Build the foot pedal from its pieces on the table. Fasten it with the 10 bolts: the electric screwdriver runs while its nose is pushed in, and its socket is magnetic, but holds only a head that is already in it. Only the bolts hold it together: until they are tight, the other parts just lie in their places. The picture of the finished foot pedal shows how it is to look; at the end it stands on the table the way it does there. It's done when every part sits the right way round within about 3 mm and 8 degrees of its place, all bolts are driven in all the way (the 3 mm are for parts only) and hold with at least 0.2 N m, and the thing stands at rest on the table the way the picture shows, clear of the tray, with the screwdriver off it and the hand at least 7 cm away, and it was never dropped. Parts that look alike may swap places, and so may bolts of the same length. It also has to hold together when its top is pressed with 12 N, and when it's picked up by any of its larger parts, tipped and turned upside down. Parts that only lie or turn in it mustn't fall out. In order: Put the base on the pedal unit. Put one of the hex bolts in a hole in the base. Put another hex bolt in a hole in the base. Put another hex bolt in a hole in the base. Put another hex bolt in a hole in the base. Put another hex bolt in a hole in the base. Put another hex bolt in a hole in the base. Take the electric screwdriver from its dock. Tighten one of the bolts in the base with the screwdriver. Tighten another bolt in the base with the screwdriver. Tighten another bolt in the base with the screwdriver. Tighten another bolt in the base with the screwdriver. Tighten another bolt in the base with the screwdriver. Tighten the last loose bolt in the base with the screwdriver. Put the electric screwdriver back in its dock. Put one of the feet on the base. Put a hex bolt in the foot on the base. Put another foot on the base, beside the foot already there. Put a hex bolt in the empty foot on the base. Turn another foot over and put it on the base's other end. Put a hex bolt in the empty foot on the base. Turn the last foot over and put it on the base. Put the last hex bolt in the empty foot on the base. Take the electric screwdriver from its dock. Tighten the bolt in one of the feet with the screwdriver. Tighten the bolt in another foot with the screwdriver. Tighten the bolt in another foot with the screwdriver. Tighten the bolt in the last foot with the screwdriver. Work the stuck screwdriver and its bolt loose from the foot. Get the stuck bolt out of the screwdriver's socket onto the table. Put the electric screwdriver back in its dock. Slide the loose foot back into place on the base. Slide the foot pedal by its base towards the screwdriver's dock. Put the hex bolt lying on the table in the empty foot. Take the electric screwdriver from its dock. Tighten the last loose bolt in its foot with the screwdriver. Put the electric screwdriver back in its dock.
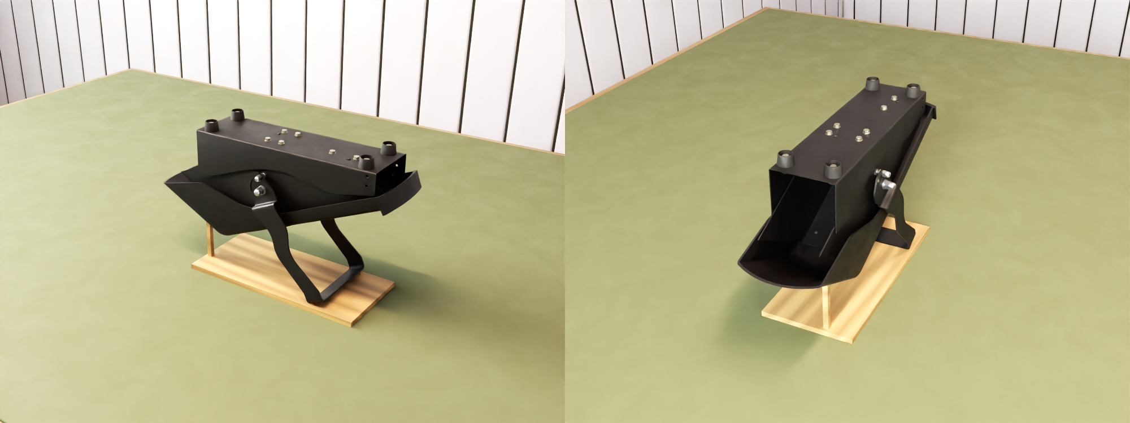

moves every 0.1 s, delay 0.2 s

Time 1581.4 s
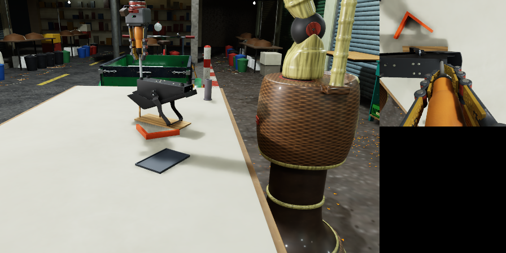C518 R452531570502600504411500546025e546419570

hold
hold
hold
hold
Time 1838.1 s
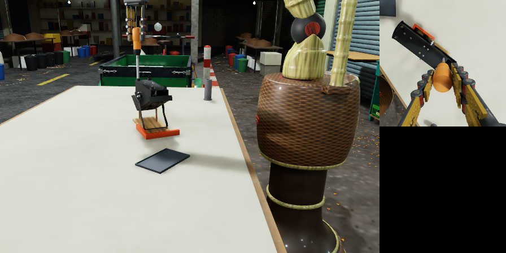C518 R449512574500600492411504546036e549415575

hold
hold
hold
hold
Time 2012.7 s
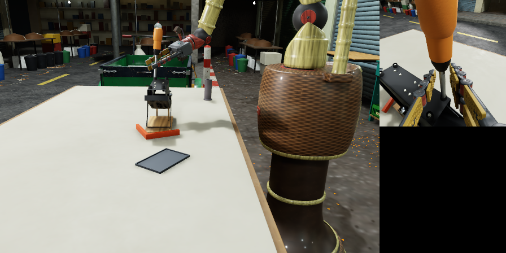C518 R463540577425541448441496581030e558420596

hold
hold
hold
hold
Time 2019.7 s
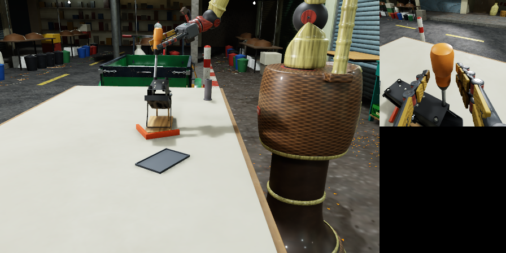C518 R467519580419540458453497588056e574405589

R503480499
R503483500
R502486501
hold
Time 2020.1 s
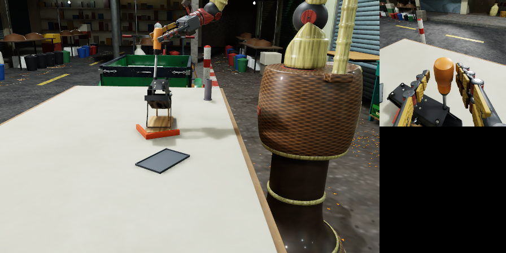C518 R468512580419540458453497588056e580401586

hold
R500499500500501500500
hold
hold
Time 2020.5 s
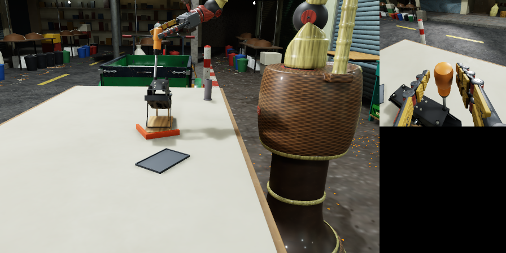C518 R468510580419540458453497588056e582400586

hold
R502498500
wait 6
R501498500
hold
hold
hold
hold
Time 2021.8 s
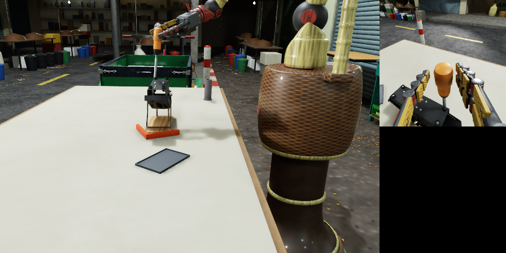C518 R468510580419540458453497588056e582400585

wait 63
R500498502
R498498505
R498499506
hold
hold
hold
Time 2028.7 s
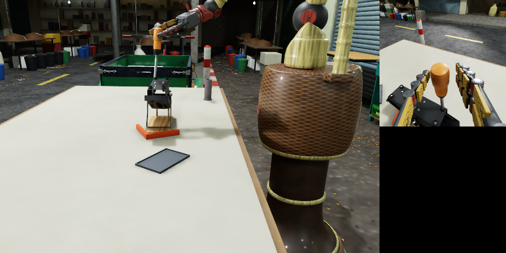C518 R467510581419540458453497588056e581400586

hold
R501498500
hold
hold
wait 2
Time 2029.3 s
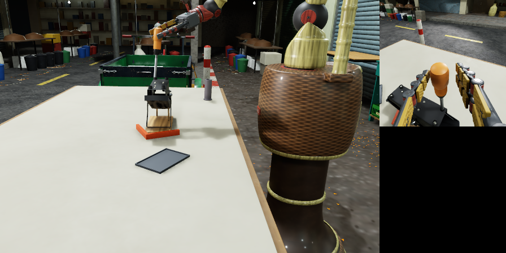C518 R467510582419540458453497588056e581400586

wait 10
R501498501
R500499502
hold
hold
R501498500
hold
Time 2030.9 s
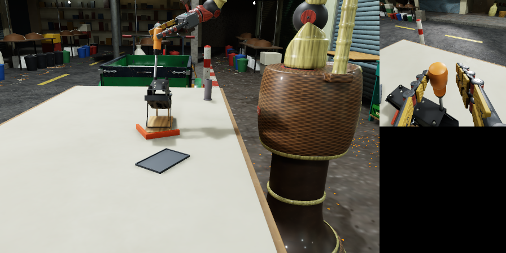C518 R467510582419540458453497588056e581400586

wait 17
R501498501
hold
R500498501
hold
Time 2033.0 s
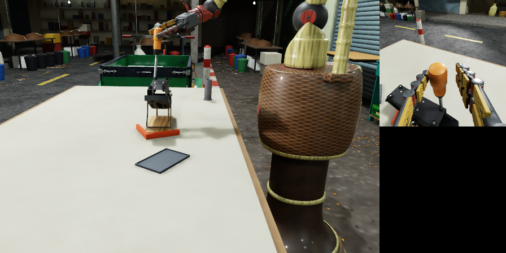C518 R467510582419540458453497588056e581400586

hold
hold
hold
hold
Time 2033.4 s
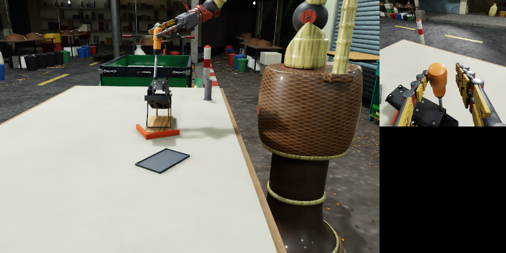C518 R467510582419540458453497588056e581400587

hold
hold
hold
hold
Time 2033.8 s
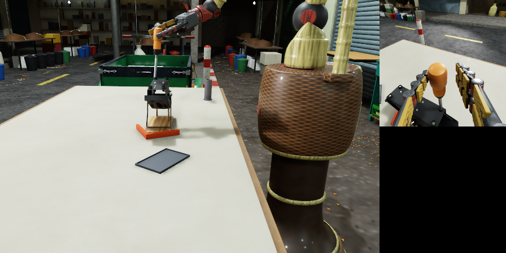C518 R467510582419540458453497588056e580400587

hold
hold
hold
hold
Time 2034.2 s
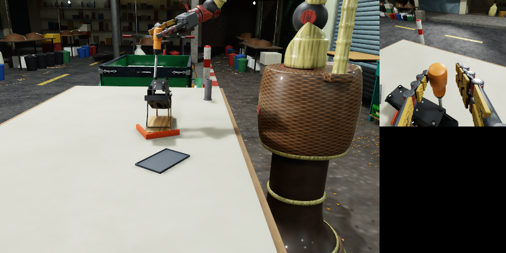C518 R467510582419540458453497588056e581400587

hold
hold
hold
hold
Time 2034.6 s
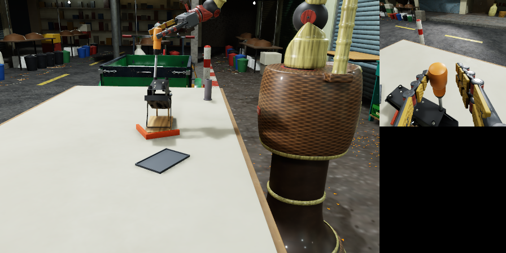C518 R467510582419540458453497588056e581400587

hold
hold
R501499501
hold
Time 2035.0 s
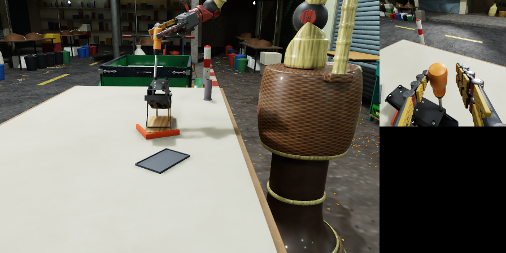C518 R467510582419540458453497588056e581400587

hold
R501498501
hold
hold
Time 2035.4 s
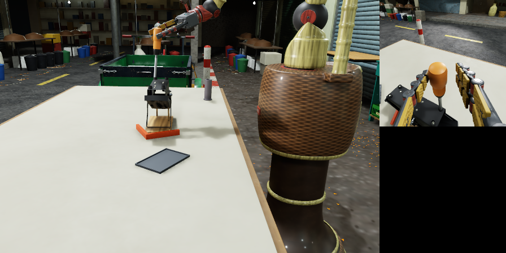C518 R467510583419540458453497588056e580400587

hold
hold
hold
hold
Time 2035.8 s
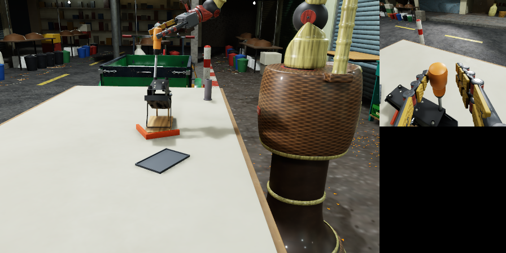C518 R467510583419540458453497588056e580400587

hold
hold
hold
hold
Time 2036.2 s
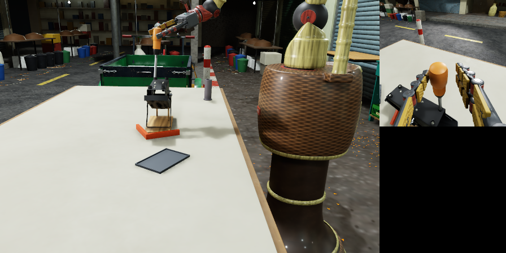C518 R467510583419540458453497588056e580400587

hold
hold
hold
hold
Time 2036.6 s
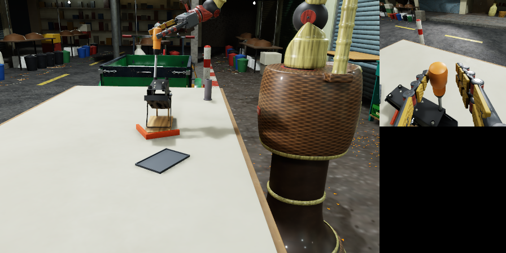C518 R467510583419540458453497588056e580400587

hold
hold
hold
hold
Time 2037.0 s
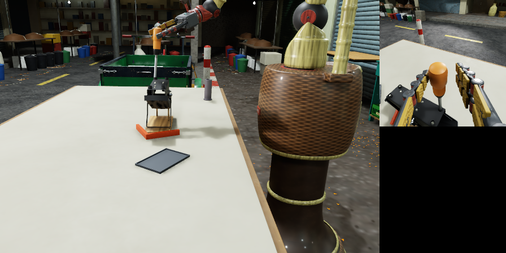C518 R467510583419540458453497588056e580400587

R501498501
hold
hold
hold
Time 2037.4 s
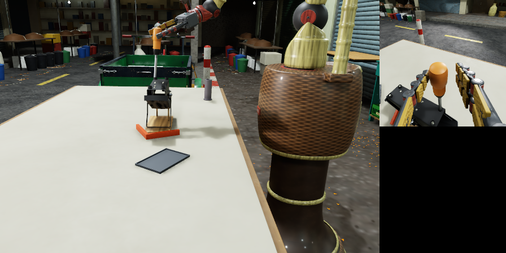C518 R467510583418540458453497588056e580400587

hold
hold
hold
hold
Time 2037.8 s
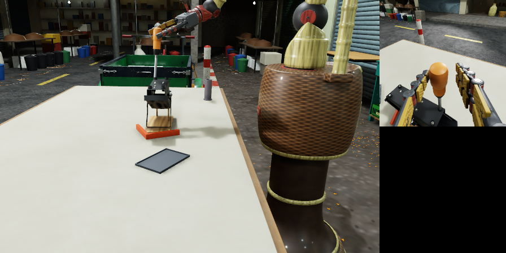C518 R467510583419540458453497588056e580400587

hold
hold
hold
hold
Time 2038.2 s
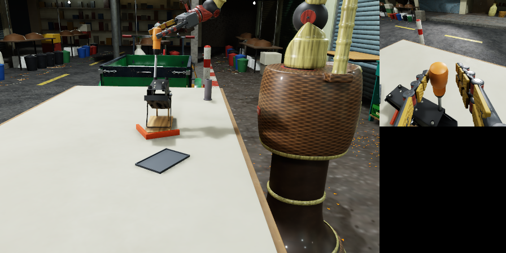C518 R467510583419540458453497588056e580400587

hold
hold
hold
hold
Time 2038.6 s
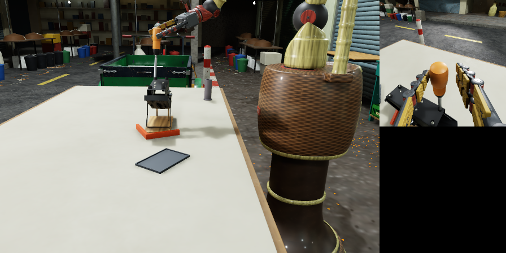C518 R467510583419540458453497588056e580400587

hold
hold
hold
hold
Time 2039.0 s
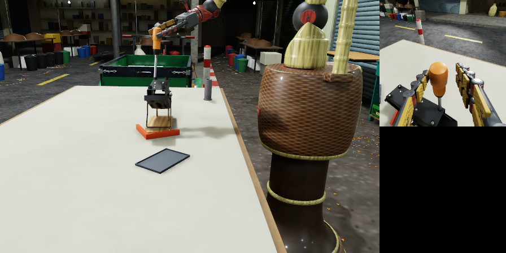C518 R467510583419540458453497588056e580400587

hold
R500498501
hold
hold
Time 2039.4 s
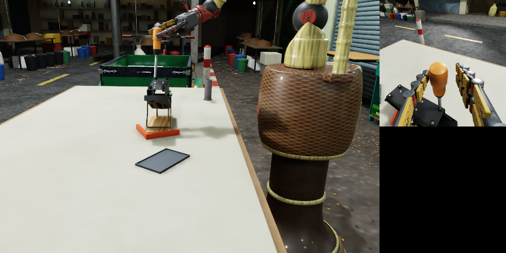C518 R467510583419540458453497588056e580400587

hold
hold
hold
hold
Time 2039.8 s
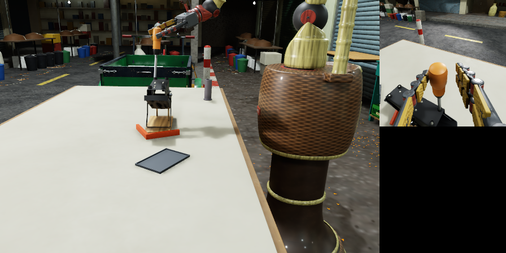C518 R466510584419540458453497588056e580400587

hold
hold
hold
hold
